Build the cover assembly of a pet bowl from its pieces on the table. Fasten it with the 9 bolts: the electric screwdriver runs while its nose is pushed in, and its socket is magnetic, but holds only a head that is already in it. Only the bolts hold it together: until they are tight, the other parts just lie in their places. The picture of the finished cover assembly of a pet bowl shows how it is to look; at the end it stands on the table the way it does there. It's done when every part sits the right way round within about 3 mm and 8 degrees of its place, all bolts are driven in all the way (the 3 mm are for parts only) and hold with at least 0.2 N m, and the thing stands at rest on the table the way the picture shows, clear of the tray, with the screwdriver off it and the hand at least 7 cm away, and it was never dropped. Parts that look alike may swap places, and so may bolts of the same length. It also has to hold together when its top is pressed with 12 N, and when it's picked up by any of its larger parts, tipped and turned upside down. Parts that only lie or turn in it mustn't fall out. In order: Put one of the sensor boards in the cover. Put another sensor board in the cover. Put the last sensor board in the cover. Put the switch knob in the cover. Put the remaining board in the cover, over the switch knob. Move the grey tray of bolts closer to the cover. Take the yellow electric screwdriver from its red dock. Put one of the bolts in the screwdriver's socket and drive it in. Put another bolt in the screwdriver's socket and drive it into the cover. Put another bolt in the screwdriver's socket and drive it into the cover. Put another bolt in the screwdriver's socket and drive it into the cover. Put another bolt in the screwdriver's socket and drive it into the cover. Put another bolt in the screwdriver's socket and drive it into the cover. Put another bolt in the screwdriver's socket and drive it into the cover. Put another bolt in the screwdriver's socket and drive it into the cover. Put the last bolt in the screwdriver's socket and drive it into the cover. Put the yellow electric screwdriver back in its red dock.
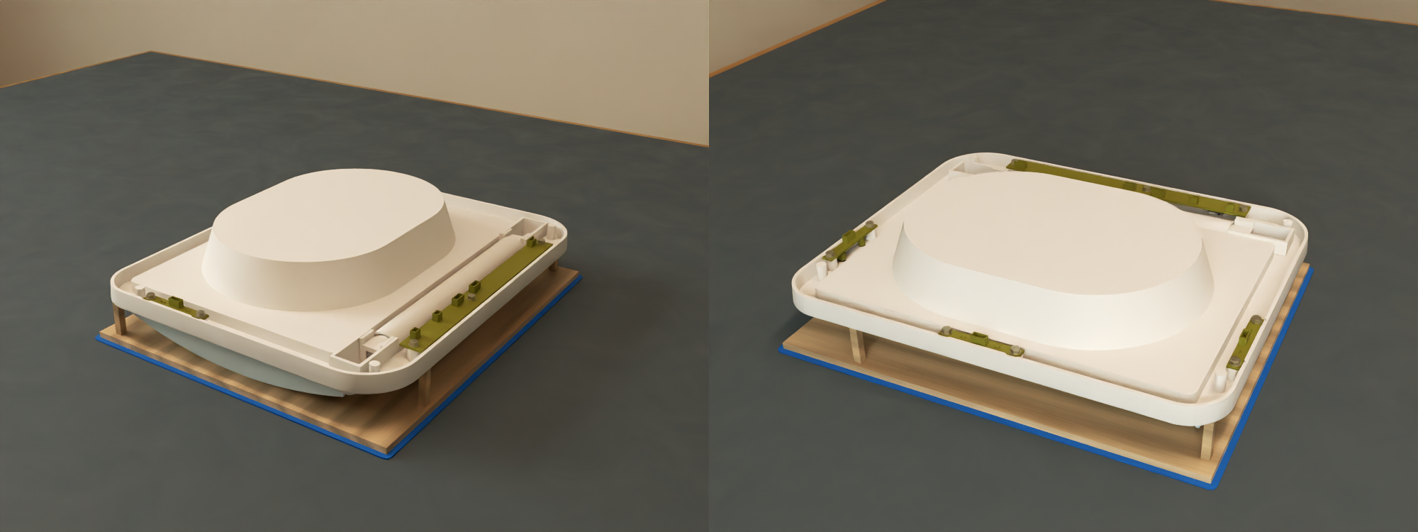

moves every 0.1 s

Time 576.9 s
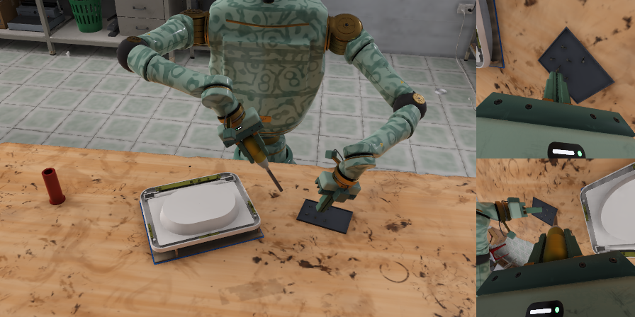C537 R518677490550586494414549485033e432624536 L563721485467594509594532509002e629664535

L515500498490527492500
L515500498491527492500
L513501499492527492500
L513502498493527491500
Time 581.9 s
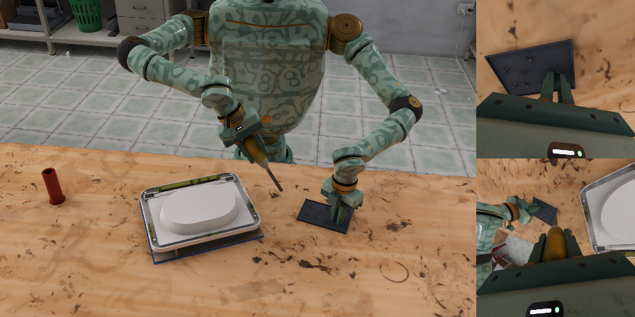C537 R518677490550586494414549485033e432624536 L575730484499600500568501427010e626667534

L500492501
L500491501
L500493500
L500495500
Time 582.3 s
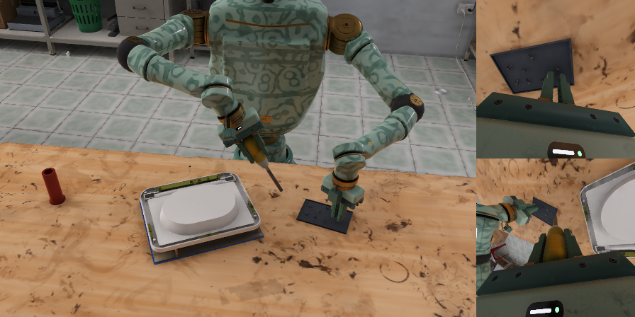C537 R518677490550586494414549485033e432624536 L575727484499600500568501427010e627665534

hold
hold
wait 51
L500501500
L500503500
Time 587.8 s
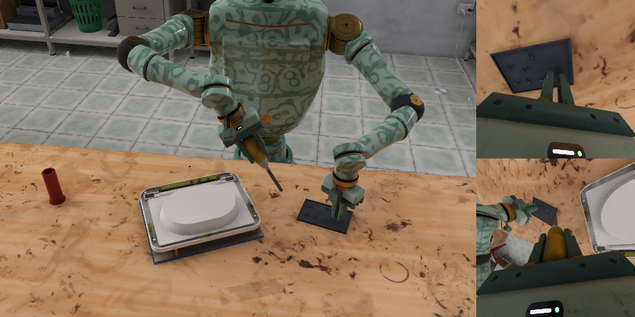C537 R518677490550586494414549485033e432624536 L575727483499600501568501427010e627665534

L500506499500499500500
L500507499
L499507500
L500505500
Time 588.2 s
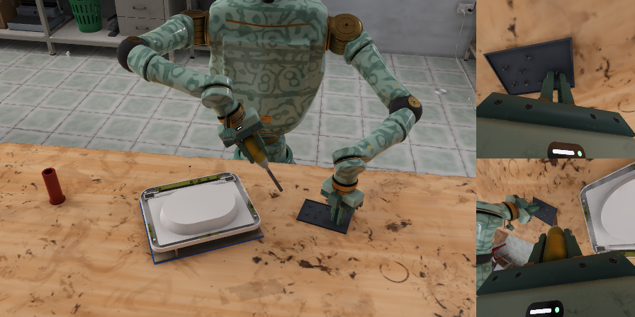C537 R518677490550586494414549485033e432624536 L575730483499600501569501428010e626666534

L500503500
L500501501
L500501501
hold
hold
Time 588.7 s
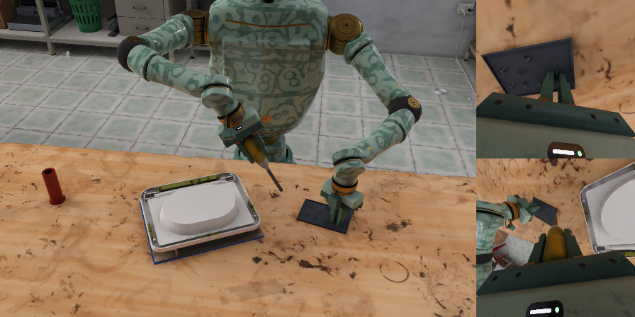C537 R518677490550586494414549485033e432624536 L575731483499600501569501428010e626667534

L500500501500500500490
hold
hold
hold
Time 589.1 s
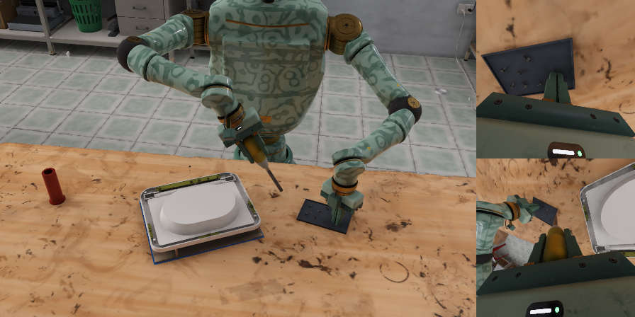C537 R518677490550586494414549485033e432624536 L575731483500600501569501428002e626667534

hold
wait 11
R501500501 L500497500500499500500
R503501501 L499493500501498500500
R504503500 L498488501503494501500
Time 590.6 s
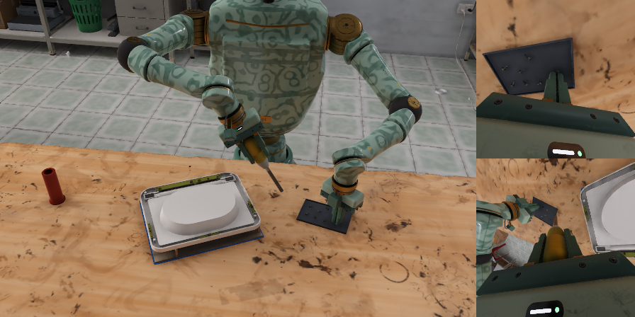C537 R518678490550586494414549485033e432624536 L575730483499600501570501429002e626666534

R504505500 L496486503505489502500
R504507500 L494487504508482503500
R504507501 L491489504510477503500
R503505501 L489492504512475504500
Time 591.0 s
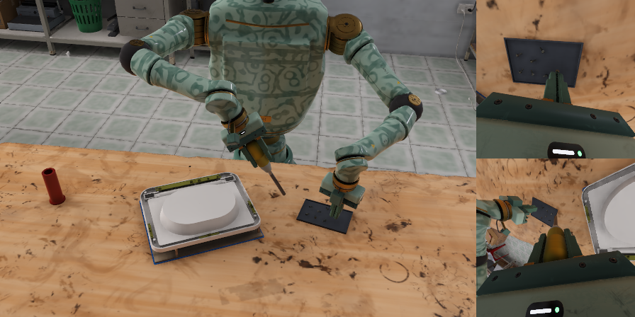C537 R520681490550586494414549485033e434626535 L572725484495599510583510445002e624663531

R502503501 L488494505512475504500
L487495505511475504500
L487496504511474504500
R500498500 L487497503512474504500
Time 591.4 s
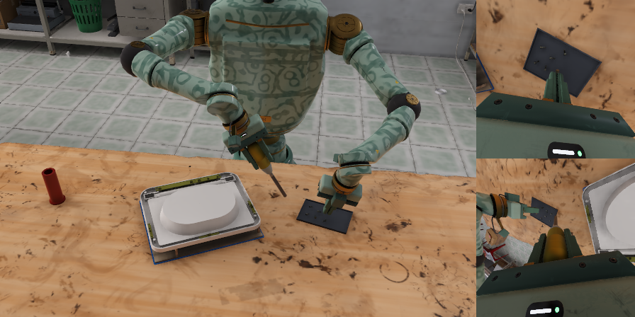C537 R521682490550586494414549485033e434626534 L566723486481595524597522489002e622662529

L486498503512475504500
L485499503511475504500
L484500503511474504500
L484499503511474504500
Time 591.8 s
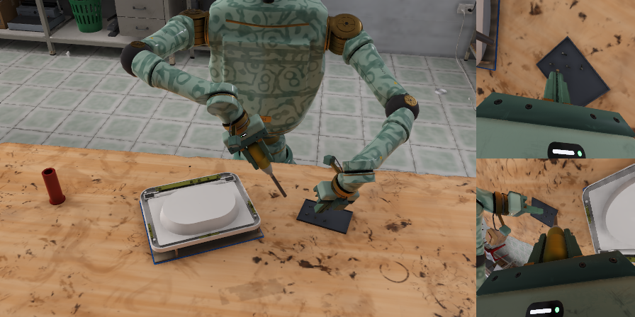C537 R521682490550586494414549485033e434626534 L560722487464589530591526532002e621663529

L484499503511475504500
L484498503511475505500
L483498502511474505500
L484497502511474504500
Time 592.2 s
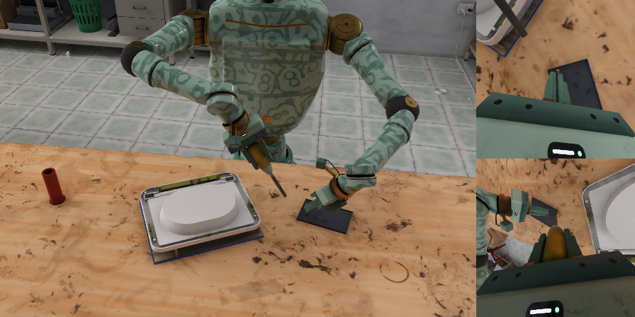C537 R521682490550586494414549485033e434626534 L554722488450582528573523564002e622665531

L484497501512474504500
L485496501512475504500
L485494501511475504500
L486492501510476504500
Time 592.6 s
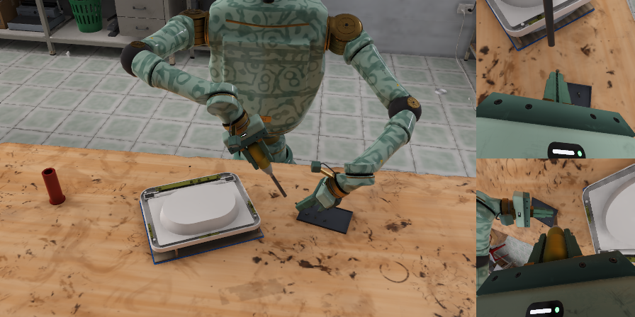C537 R521682490550586494414549485033e434626534 L546721488434573518537510592002e626667534

L487490501509479504500
L488489501507484503500
L491490501504490502500
L494492500
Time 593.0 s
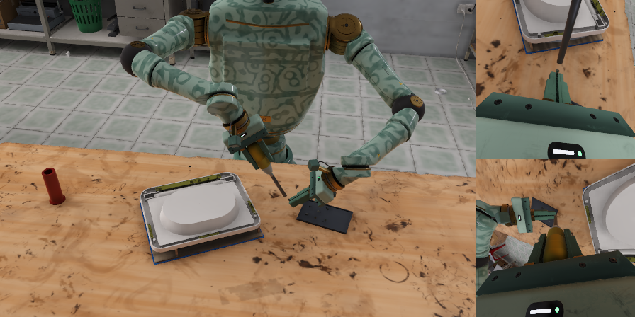C537 R521682490550586494414549485033e434626534 L541716488428569508512501599002e629666536

L497495500
L499497501500500500500
hold
hold
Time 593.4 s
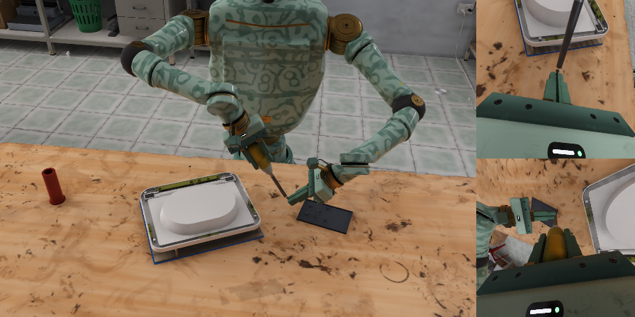C537 R521682490550586494414549485033e434626534 L540715488428569508511501599002e629666536

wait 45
R501498501
R502497500
R502498500
hold
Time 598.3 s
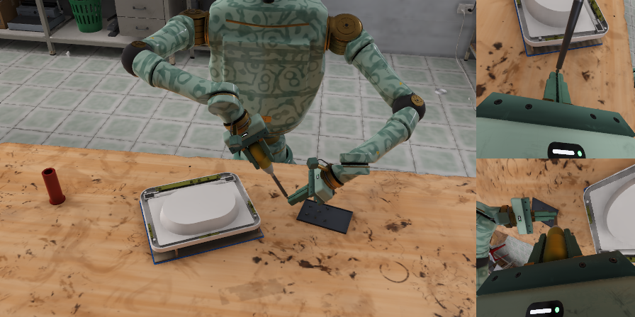C537 R521682490550586494414549485033e435626534 L540715488428569508511501599002e629666536

R501500501
R501500501
R500501501
hold
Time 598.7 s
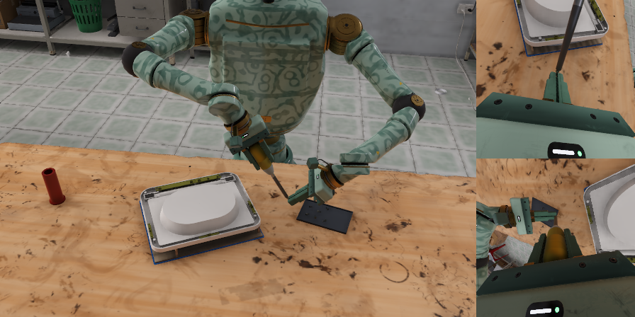C537 R522683490550586494414549485033e435627534 L540715488428569508511501599002e629666536

R501500501
R501500501
R501501500
R501501500
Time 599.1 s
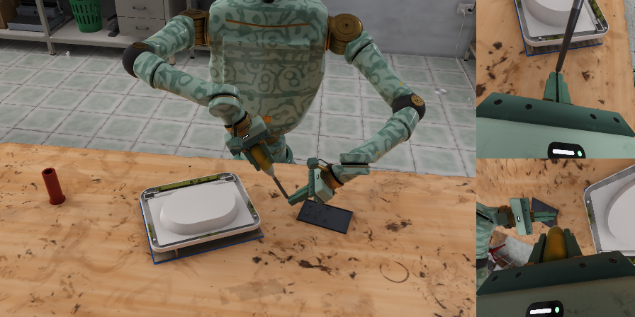C537 R522684490550586494414549485033e435627534 L540715488428569508511501599002e629666536

R501501500
R501501501
R502502501
R502503501
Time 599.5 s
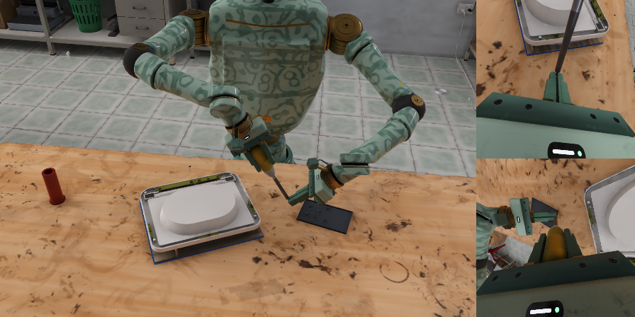C537 R523684490550586494414549485033e436627534 L540716488428569508511501599002e629666536

R502503500
R502503500
R502503501
R502503501
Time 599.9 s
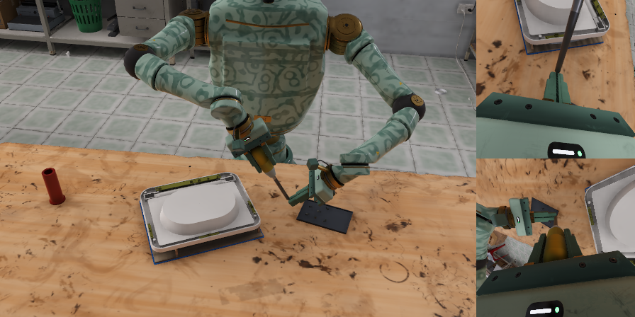C537 R523685490550586494414549485033e436628533 L541716488428569508511501599002e629666536

hold
R502502500
L498496500
hold
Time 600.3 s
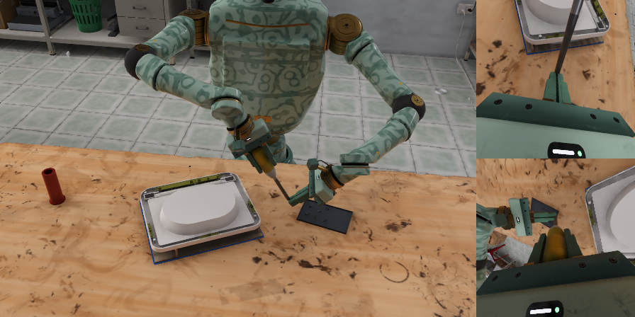C537 R523685489550586494414549485033e437628533 L541716488428569508511501599002e629666536

R501502501
hold
R500500501
R499499501
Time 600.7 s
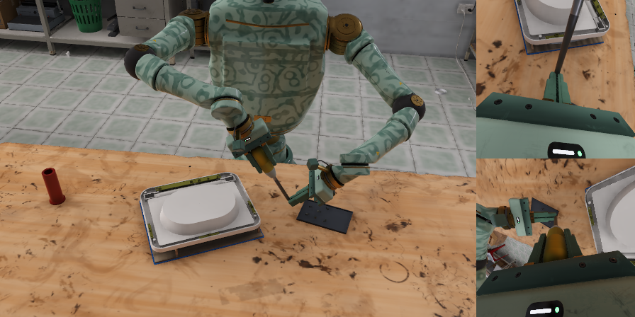C537 R523685489550586494414549485033e436628533 L541716488428569508511501599002e628666536

R499499501
R500499501
R500499501
hold
hold
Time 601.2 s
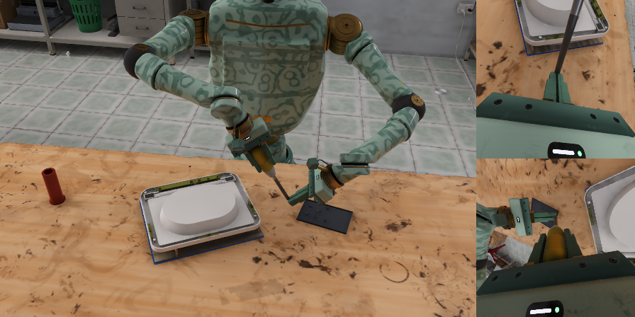C537 R523685489550586494414549485033e436628534 L540715488428569508511501599002e628666536

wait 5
R500499501
R499498501 L499499501500500500515
R499498502 L499499501500500500509
hold
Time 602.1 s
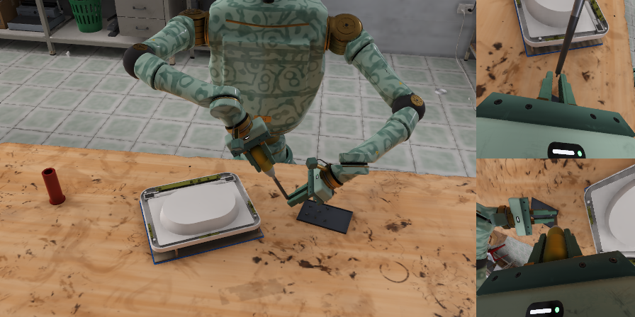C537 R523684490550586494414549485033e436628534 L540715488428569508511501599013e628666535

hold
hold
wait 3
R499497501
R498496501
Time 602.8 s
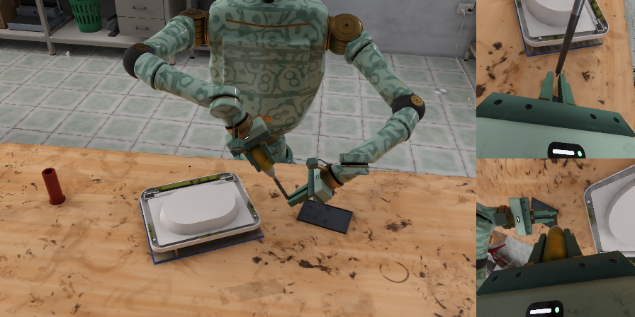C537 R522684490550586494414549485033e435628534 L540715488428569508511501599011e628666535

R497494501
R497492501
R496491501
R495491501
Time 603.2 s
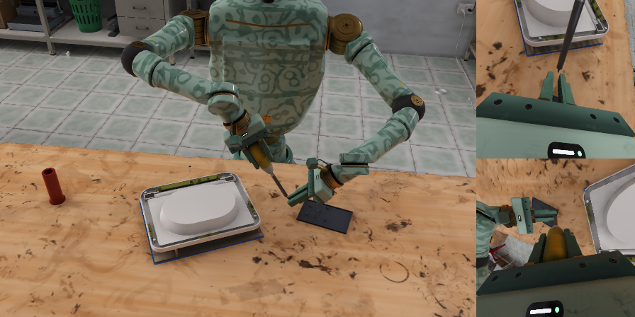C537 R521682490550586494414549485033e434626534 L540715488428569508511501599011e628666535

R496492501
R497493501
hold
hold
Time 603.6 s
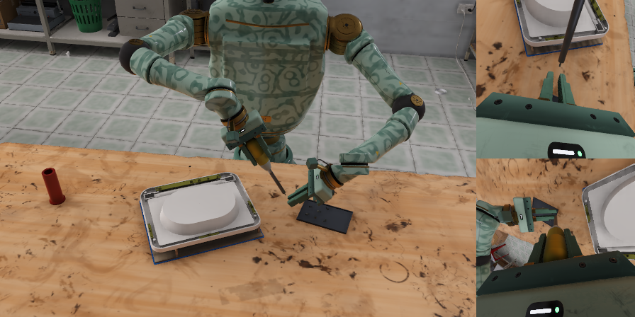C537 R520679490550586494414549485033e433625535 L540715488428569508511501599011e628666536

R500498500
hold
hold
R500499501
hold
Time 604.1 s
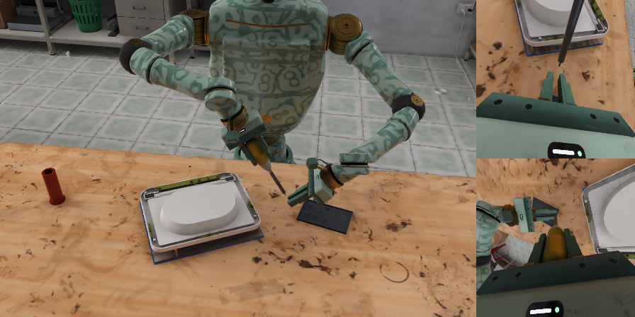C537 R520679490550586494414549485033e433625535 L540715488428569508511501599011e628666535

hold
hold
hold
hold
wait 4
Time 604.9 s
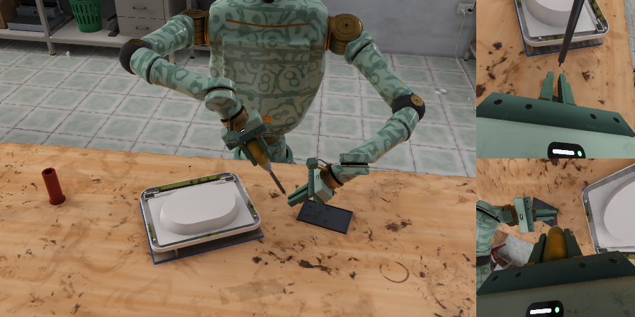C537 R520679490550586494414549485033e433625535 L540715488428569508511501599011e628666535

hold
hold
hold
hold
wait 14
